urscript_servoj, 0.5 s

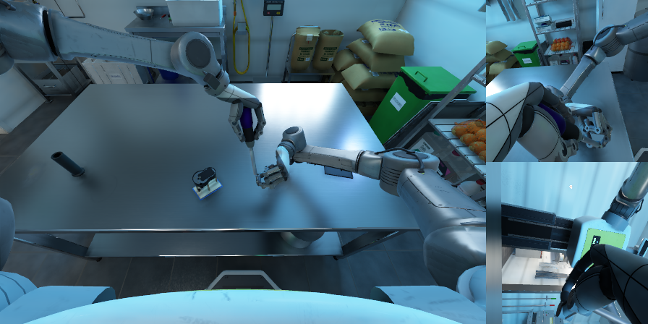R joints 52 39 -80 72 -24 98 2, 440 -48 131, -38 88 -29, -88 -25 41, 0, tips 19 45 122, 20 56 123, 7 49 68, -11 46 60. L joints 99 53 -99 102 -50 39 173, 501 -16 285, -36 -9 -93, -45 89 10, 21, tips 16 -33 132, 26 -70 134, 8 -70 133, -11 -46 60. Torso joints 711. Base. Head 0 52. Camera 132 0 642, 61 0 -79, 0 -100 0
servoj([0.9108, 0.6803, -1.3995, 1.2638, -0.4149, 1.7152, 0.0278]) # right
rq_move(255) # right
set_thumb([0.019, 0.045, 0.122]) # right
set_index([0.020, 0.056, 0.123]) # right
set_middle([0.007, 0.049, 0.068]) # right
set_ring([-0.011, 0.046, 0.060]) # right
servoj([1.7207, 0.9198, -1.7236, 1.7830, -0.8768, 0.6728, 3.0208]) # left
rq_move(204) # left
set_thumb([0.016, -0.033, 0.132]) # left
set_index([0.026, -0.070, 0.134]) # left
set_middle([0.008, -0.070, 0.133]) # left
set_ring([-0.011, -0.046, 0.060]) # left
set_torso([0.711])
set_base([0.000, 0.000, 0.0000])
set_head([-0.0001, 0.9081])

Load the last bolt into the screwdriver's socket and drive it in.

set_thumb([0.023, 0.052, 0.119]) # right
set_index([0.021, 0.050, 0.120]) # right
set_middle([0.007, 0.048, 0.068]) # right
set_ring([-0.011, 0.045, 0.061]) # right
servoj([1.7222, 0.9200, -1.7237, 1.7828, -0.8760, 0.6733, 3.0210]) # left
rq_move(240) # left
set_thumb([0.007, -0.064, 0.119]) # left
set_index([0.024, -0.056, 0.129]) # left
set_middle([0.007, -0.059, 0.128]) # left
set_base([0.000, 0.000, -0.0002])
